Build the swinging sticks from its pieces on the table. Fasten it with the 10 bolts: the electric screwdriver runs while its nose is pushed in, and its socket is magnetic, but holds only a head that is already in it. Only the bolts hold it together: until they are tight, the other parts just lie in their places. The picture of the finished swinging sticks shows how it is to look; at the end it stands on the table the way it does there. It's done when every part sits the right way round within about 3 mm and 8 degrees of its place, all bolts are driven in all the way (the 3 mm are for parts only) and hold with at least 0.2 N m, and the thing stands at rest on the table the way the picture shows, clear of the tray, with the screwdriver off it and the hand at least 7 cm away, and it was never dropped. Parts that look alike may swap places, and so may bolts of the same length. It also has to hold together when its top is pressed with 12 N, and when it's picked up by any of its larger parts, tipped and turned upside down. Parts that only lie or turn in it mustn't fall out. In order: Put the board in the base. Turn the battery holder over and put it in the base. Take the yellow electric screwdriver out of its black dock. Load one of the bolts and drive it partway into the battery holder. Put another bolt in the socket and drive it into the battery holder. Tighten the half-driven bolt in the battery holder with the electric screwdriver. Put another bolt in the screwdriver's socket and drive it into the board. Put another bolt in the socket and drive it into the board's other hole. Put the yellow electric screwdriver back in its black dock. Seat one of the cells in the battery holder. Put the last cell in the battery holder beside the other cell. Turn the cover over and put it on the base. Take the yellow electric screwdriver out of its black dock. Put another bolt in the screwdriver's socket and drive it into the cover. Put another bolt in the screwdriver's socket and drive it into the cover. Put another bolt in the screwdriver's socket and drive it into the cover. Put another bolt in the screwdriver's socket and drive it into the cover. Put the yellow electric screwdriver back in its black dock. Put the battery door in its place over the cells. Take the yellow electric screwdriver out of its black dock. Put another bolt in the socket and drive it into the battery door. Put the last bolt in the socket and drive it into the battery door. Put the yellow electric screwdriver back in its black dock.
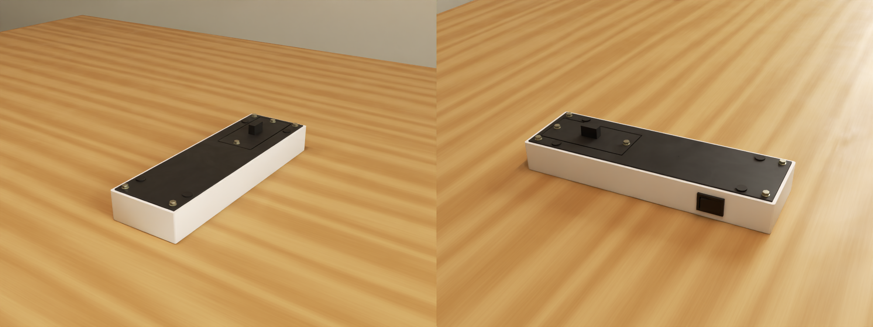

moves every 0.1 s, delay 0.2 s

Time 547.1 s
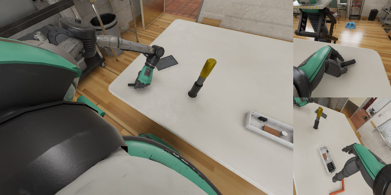C561 R632545244499600500491500600096t515488623i521602625m504606625r487606621l472604602e605554169 L472621341443582506509500600012t515472624i515434626m507457568r490459561l478460555e440543334 E535554

Lm500500502r500500502l501500502
Lm500500502r500500502l500500501
Lr500500502
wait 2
L500499500500500498500
L499499500499500496500
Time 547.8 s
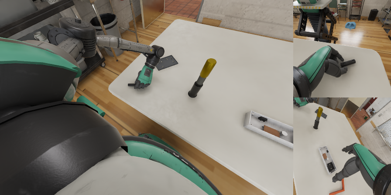C561 R632545244499600500491500600096t515488623i521602625m504606625r487606621l472605602e605554169 L472621341443582506509500600013t515473624i515433626m506457574r490459565l479461559e440543334 E535554

L497498500499500492500
L496498500499500488500
L495498501499500484500
L494499501498500481500
